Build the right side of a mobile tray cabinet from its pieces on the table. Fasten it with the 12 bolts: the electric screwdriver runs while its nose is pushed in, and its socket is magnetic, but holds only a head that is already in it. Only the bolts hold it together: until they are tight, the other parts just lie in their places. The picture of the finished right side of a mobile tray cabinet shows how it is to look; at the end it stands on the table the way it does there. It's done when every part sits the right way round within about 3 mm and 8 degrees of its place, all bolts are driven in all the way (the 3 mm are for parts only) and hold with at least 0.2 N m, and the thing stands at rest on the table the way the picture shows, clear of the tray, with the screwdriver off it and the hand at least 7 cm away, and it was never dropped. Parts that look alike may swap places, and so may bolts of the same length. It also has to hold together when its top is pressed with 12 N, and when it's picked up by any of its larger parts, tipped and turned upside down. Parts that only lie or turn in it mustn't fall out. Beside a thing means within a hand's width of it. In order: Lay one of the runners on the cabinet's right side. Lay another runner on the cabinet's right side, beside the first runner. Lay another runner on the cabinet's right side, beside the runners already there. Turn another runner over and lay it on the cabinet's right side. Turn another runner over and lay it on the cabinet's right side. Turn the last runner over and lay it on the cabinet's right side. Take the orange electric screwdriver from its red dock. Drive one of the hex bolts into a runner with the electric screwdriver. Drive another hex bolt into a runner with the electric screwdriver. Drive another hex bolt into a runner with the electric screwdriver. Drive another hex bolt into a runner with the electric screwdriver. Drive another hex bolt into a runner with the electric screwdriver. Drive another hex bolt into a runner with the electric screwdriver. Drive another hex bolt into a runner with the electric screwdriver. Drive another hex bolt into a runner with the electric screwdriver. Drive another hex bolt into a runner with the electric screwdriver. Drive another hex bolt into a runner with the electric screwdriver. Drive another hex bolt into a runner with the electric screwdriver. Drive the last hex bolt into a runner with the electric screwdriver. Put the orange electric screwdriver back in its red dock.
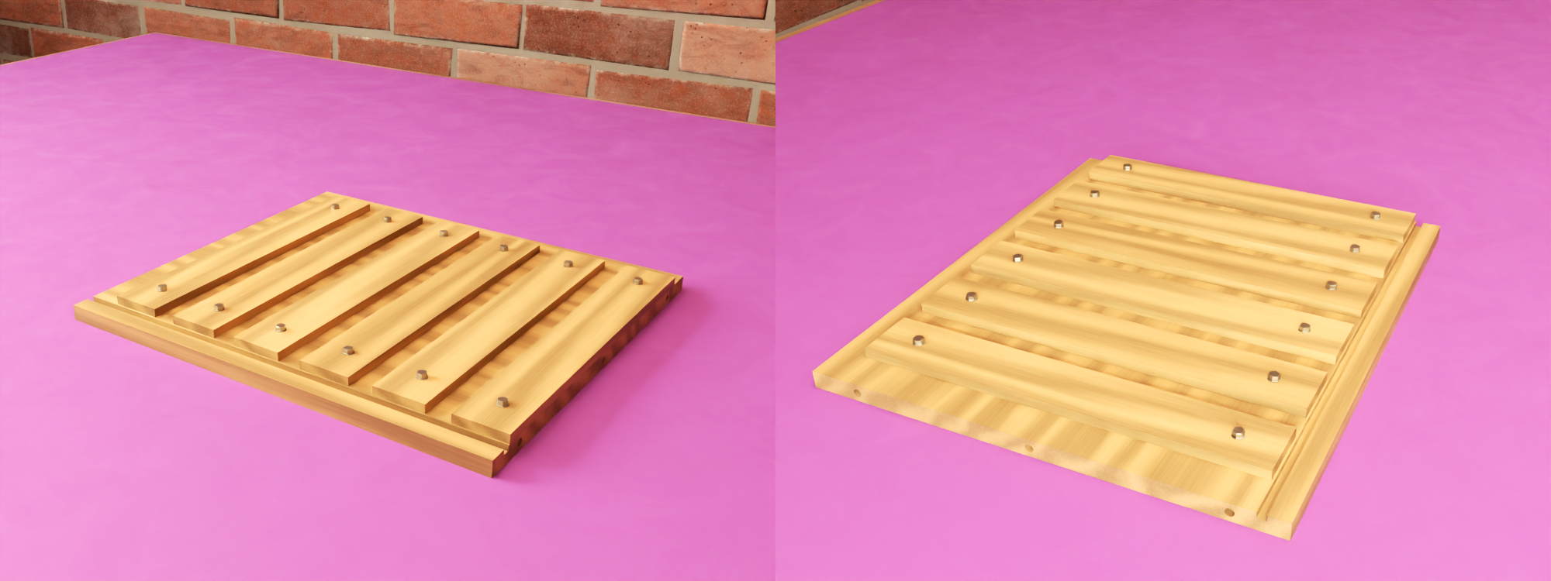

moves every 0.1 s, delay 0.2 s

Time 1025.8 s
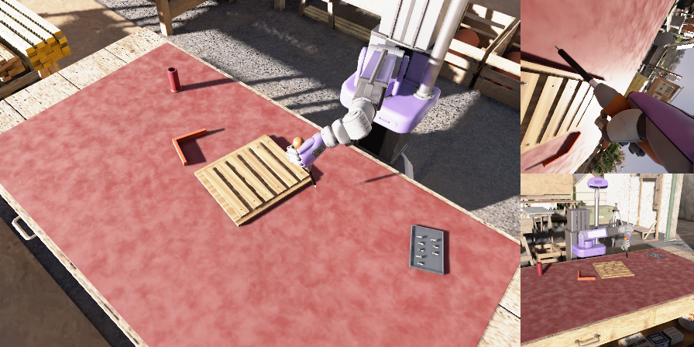C552 R516733459425537556458539418000t536565602i519531573m506529574r492526569l480527570e571708476

R495504505501500500500m500500498
hold
Rr499503483
hold
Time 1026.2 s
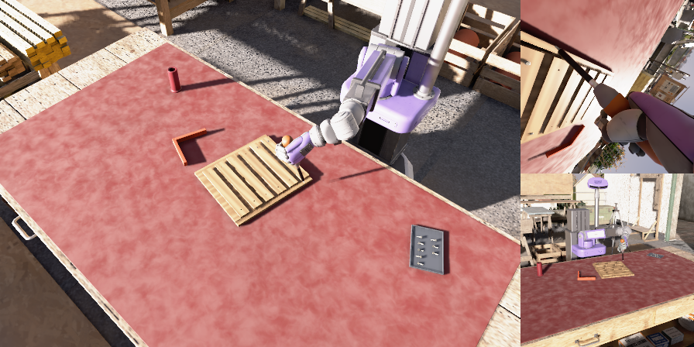C552 R511735462426534558456541420000t536565602i519531573m506529574r492526569l480527570e568710477

hold
hold
R500499501499500499500
hold
R500498501m499500498
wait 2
